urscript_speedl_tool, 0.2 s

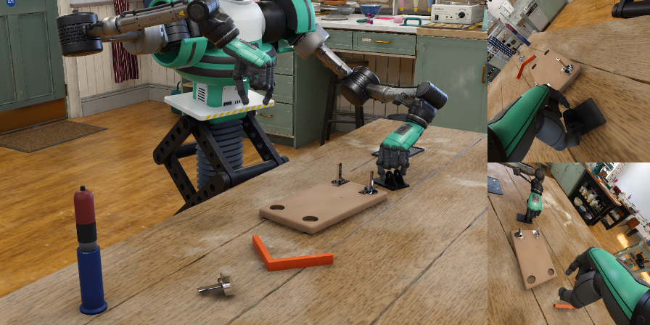R 22 307 1392, 1 100 1, 100 -1 -9, 15, tips 15 26 124, 15 69 126, 6 43 74, -10 40 66, -22 39 59. L 383 560 1628, 1 100 0, 86 -1 51, 35, tips 15 -13 124, 15 -81 125, 6 -44 74, -10 -40 66, -21 -39 60. Base. Camera 594, 0 31 95, 100 1 0

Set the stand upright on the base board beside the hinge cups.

speedl(in_tool([0.000, 0.000, 0.000, 0.00, 0.00, 0.00]), a=5) # right
rq_move(214) # right
set_thumb([0.000, 0.000, 0.000]) # right
set_index([0.000, 0.000, 0.000]) # right
set_middle([0.000, 0.000, 0.000]) # right
set_ring([0.000, 0.000, 0.000]) # right
set_little([0.000, 0.000, 0.000]) # right
speedl(in_tool([-0.003, -0.001, 0.028, 0.00, 0.00, 0.00]), a=5) # left
rq_move(163) # left
set_thumb([0.000, 0.000, 0.000]) # left
set_index([0.000, 0.000, 0.000]) # left
set_middle([0.000, 0.000, 0.000]) # left
set_ring([0.000, 0.000, 0.000]) # left
set_little([0.000, 0.000, 0.000]) # left
set_base([0.000, 0.000, 0.00])
